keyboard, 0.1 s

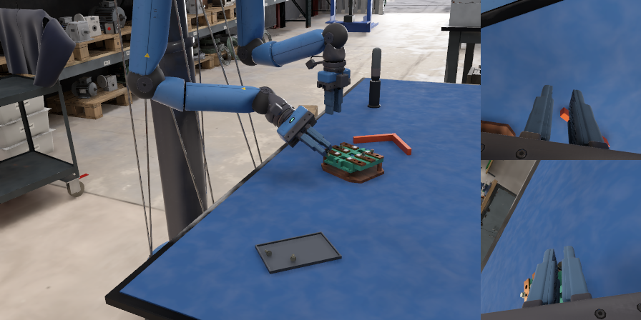R 186 464 1140, 64 40 -66, -72 61 -33, 10. L 264 462 1455, 0 100 0, 82 1 57, 22. Base. Camera 559, -2 39 92, 100 6 0

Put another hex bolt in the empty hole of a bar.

R> d5 f1 w15 k5 q5 j2 x10
